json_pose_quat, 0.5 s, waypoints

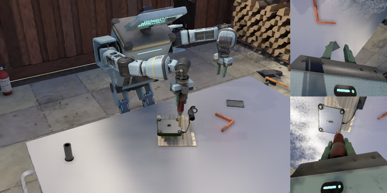R 625 -69 277, -2 1 -100, 8 100 1, 36. L 468 331 273, 0 0 -100, -99 -15 0, 34. Base. Camera 1788 -901 1170, -75 40 -52, 47 88 0
{"right": {"position": [0.625, -0.069, 0.277], "rotation": [0.008, -0.042, -0.999, -0.003], "gripper": 0.036}, "left": {"position": [0.468, 0.331, 0.273], "rotation": [0.000, 0.759, -0.651, 0.001], "gripper": 0.034}, "base": [0.000, 0.000, 0.000]}

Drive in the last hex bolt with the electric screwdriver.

{"right": {"position": [0.644, -0.079, 0.260], "rotation": [0.005, -0.041, -0.999, -0.002], "gripper": 0.001}, "left": {"position": [0.467, 0.331, 0.272], "rotation": [0.001, 0.759, -0.651, 0.001]}}
